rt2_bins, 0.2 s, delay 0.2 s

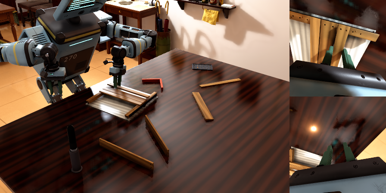R 430 -362 212, 0 -1 -100, -71 -71 0, 33. L 391 78 62, 2 -15 -99, -15 98 -15, 28. Base. Camera 1613 -1016 920, -58 64 -50, 74 67 0

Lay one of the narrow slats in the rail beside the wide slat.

0 128 128 128 128 128 128 179 127 128 126 128 128 128 201 128 128 128
